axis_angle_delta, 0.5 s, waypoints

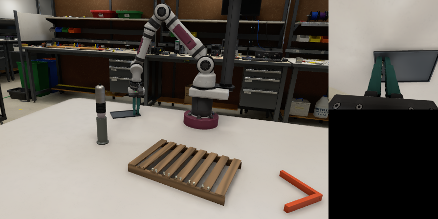R 13 -342 16, -10 -6 -99, 52 -86 0, 6. Camera 1126 136 428, -91 -27 -31, -29 96 3

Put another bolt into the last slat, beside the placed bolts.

position: 16.0 2.5 3.9; rotation: -0.25 -0.96 0.12 24.8; gripper: 0.5
